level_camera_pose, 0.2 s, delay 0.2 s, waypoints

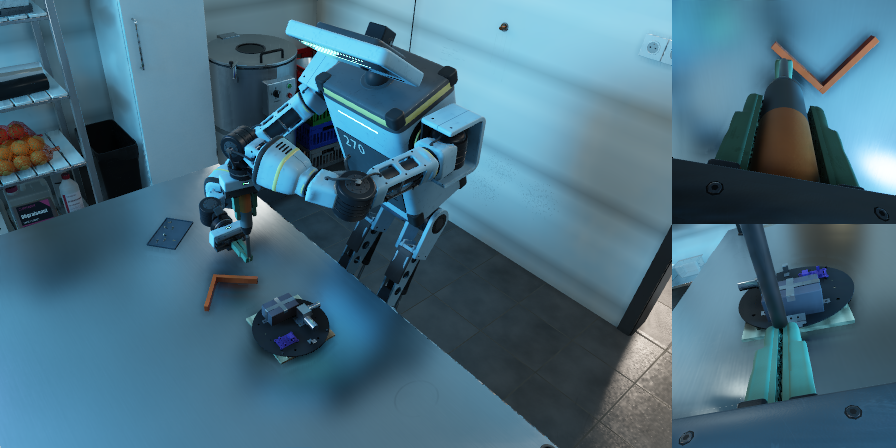R -203 1015 1182, 62 19 -76, -77 0 -63, 1. L -199 853 1174, 2 100 -1, -89 2 -46, 34. Base. Camera 1113, 3 60 80, 100 -5 0
R449754545562519424423500437001 L450713543502600499411502454034 B500500500

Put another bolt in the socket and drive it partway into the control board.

R449754545562519424423499436015 L450713544502600498412501453000
